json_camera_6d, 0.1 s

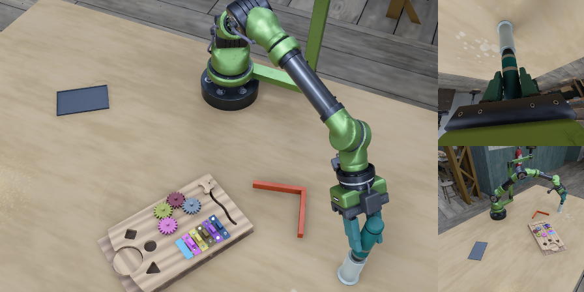R 284 182 921, 23 92 32, 92 -31 25, 37. Camera 993, 0 -63 -78
{"arm": {"position": [0.284, 0.182, 0.921], "rotation": [-0.331, -0.237, 0.913, 0.916, -0.313, 0.251], "gripper": 0.037}}

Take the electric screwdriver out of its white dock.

{"arm": {"position": [0.284, 0.179, 0.918], "rotation": [-0.332, -0.237, 0.913, 0.916, -0.314, 0.251], "gripper": 0.000}}
